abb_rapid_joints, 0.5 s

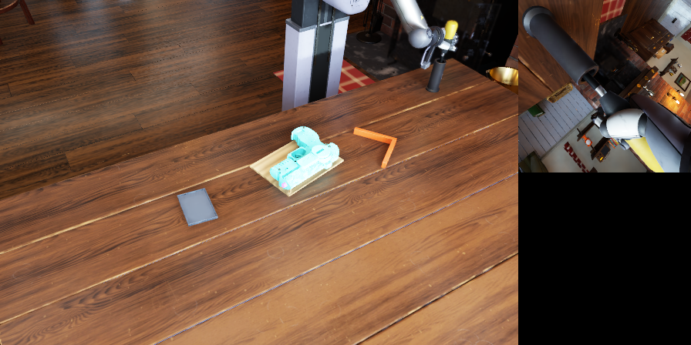R joints 126 2 20 95 -103 58 -55, 498 129 177, 56 80 -21, -83 53 -18, 0, tips 31 50 88, 16 28 67, 5 26 65, -7 22 61. Torso joints 707. Base. Camera 1383 -1192 884, -64 39 -67, 51 86 1
MoveAbsJ [126.2,2.3,20.0,95.4,-102.8,58.4,-54.7], vmax, fine, tool0;
g_MoveTo 0.0;
Set_thumb [31.0,50.2,88.0];
Set_index [16.2,27.7,67.4];
Set_middle [4.5,25.5,65.0];
Set_ring [-7.0,21.8,61.1];
Set_torso [706.8];
Set_base [0.0,0.0,0.0];

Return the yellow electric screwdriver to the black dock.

MoveAbsJ [122.2,1.7,19.5,94.0,-102.2,58.2,-57.5], vmax, fine, tool0;
Set_thumb [29.2,61.3,81.8];
Set_index [17.5,36.2,41.4];
Set_middle [5.7,35.7,41.2];
Set_ring [-8.2,36.6,43.0];
Set_base [-0.1,0.1,0.0];
